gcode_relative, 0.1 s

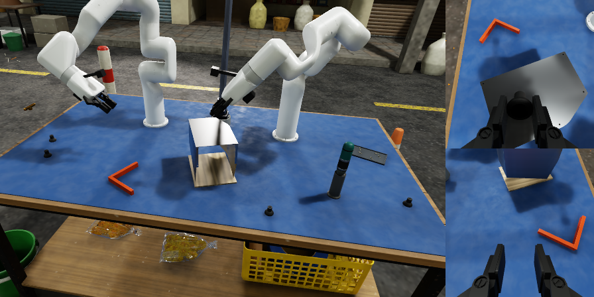R 376 -393 228, 0 76 -65, 100 0 0, 36. L 439 56 292, 0 -64 -76, -100 0 0, 29. Camera 1356 196 705, -84 -11 -53, -15 99 4

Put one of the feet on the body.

T1 G91 G1 X3.6 Y-21.5 Z-8.2 A-3.2 B0.1 C0.0 S35.7
T2 G91 G1 X3.9 Y8.4 Z-3.4 A4.0 B0.1 C0.0 S0.3
